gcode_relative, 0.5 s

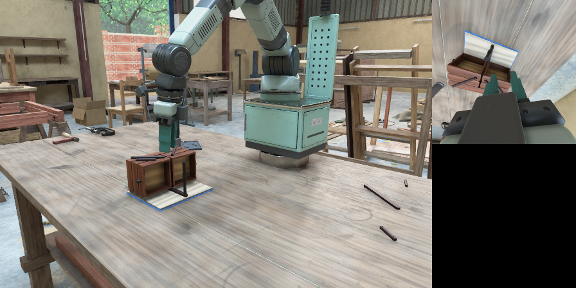R 551 -6 170, 2 -13 -99, 85 53 -6, 30. Camera 1030 668 389, -68 -69 -26, -71 70 -1

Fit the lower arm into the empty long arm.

G91 G1 X-24.8 Y109.0 Z0.0 A-3.2 B-10.1 C-15.4 S41.3
